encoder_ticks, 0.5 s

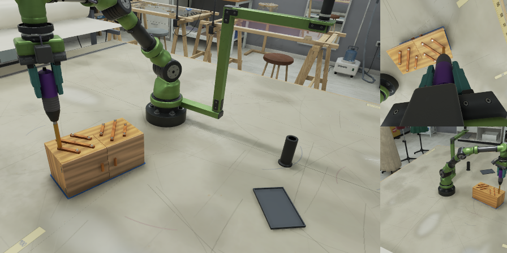R joints 23 37 44 55 -64 117 -92, 497 -1 1052, 1 2 -100, 91 -43 0, 37. Camera 879 607 1348, -75 -42 -51, -52 85 6
2304,2471,2554,2671,1323,3383,1007,37

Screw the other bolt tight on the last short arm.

2309,2471,2557,2682,1329,3371,1016,27
